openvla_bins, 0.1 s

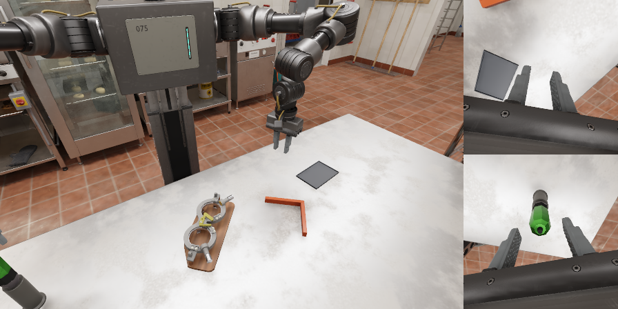R -489 188 469, 3 81 58, -53 51 -68, 62. L 174 -25 856, 2 80 59, -79 -35 50, 30. Base. Camera 642, -2 -81 -59

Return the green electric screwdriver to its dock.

127 119 122 128 128 128 143 128 128 128 128 128 128 70 128 128 128
